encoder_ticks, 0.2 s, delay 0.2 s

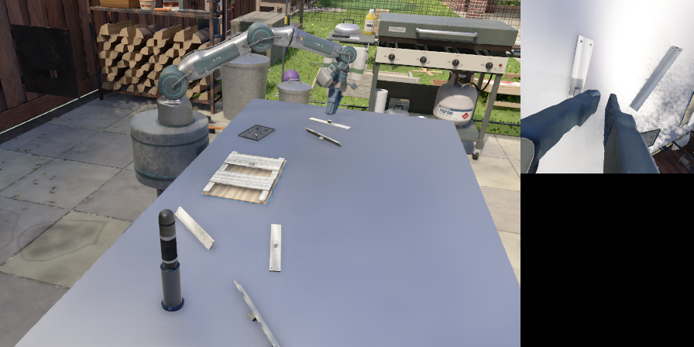R joints -20 56 50 -17 89 -137, 683 166 68, -13 -37 -92, -31 -87 39, 13. Torso joints 6. Base. Camera 832 -1643 668, -21 86 -45, 97 26 4
1815,2684,2622,1850,3059,487,13,6,0,0,2048

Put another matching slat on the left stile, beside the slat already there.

1817,2682,2625,1851,3057,486,13,6,0,36,2048
